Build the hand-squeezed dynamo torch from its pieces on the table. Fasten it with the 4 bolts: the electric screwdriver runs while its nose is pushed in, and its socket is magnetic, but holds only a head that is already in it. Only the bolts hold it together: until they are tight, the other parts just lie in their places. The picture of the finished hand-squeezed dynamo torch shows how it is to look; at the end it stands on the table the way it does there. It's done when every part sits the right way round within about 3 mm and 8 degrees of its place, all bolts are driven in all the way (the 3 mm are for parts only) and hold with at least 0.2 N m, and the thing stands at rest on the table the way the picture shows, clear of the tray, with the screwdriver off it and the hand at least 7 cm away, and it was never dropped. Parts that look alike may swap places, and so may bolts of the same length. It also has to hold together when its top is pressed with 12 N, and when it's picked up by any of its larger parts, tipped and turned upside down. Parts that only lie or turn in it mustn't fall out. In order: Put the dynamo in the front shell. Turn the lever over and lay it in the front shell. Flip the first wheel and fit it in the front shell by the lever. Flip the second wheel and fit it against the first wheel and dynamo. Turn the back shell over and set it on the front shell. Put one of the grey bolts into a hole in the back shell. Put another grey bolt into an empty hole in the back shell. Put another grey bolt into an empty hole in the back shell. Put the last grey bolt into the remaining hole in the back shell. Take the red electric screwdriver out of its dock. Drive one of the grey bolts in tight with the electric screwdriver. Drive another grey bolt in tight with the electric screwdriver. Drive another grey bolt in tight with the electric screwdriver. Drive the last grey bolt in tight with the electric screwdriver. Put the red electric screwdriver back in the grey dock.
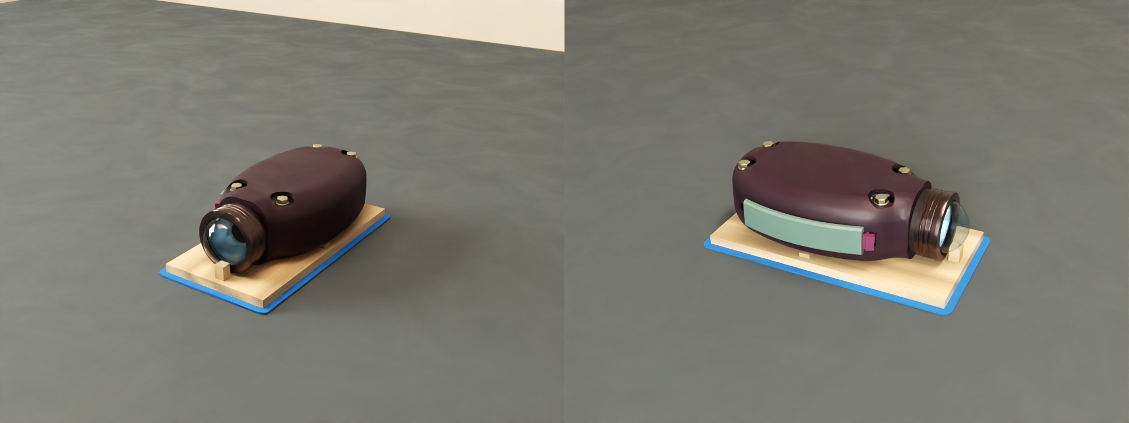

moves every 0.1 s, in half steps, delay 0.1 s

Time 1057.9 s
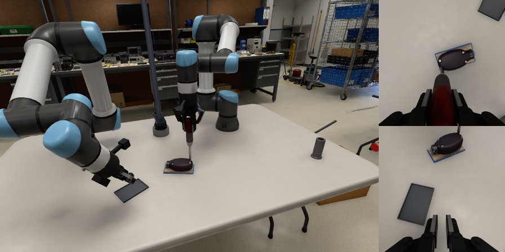C525 R443611390529583548585500448012 L495593446500600499407500537030

hold
L501510503
hold
hold
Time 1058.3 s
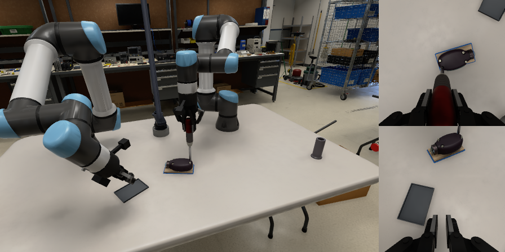C525 R443611390529583548585500448012 L495593446500600499407501537030

L500510500
L500510500
hold
hold
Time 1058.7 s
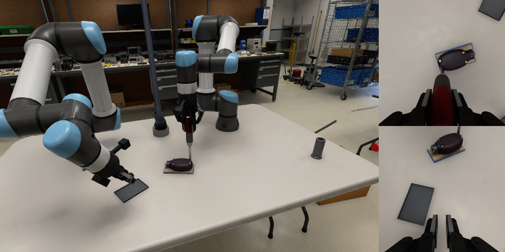C525 R443611390529583548585500448012 L495593446500600499407501537030

hold
L502510501
hold
hold
